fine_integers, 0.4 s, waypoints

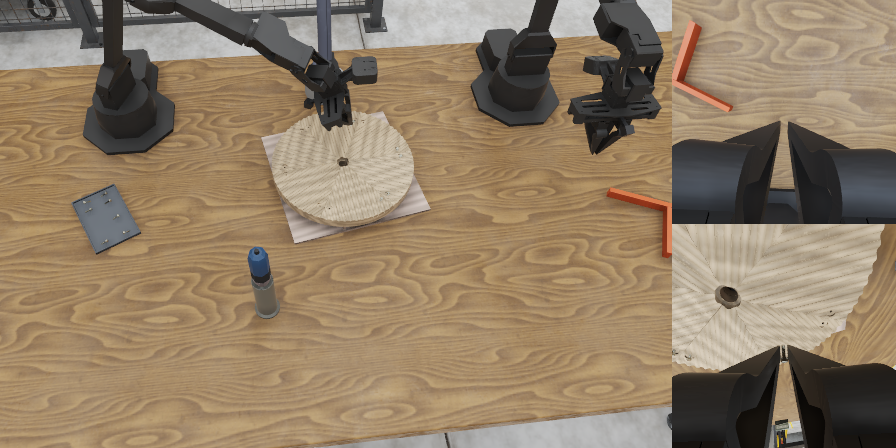R 215 30 878, -6 48 -88, -99 5 10, 6. L 400 469 956, 10 0 -100, -1 -100 -1, 6. Camera 1031 -111 1744, -54 8 -84, 11 99 2
21477,3020,87850,-18939,20492,5839,606,40019,46874,95648,-31328,148,-1510,615

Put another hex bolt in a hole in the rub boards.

15662,6231,84300,-20565,17870,6116,0,40021,46873,95647,-31331,148,-1485,630
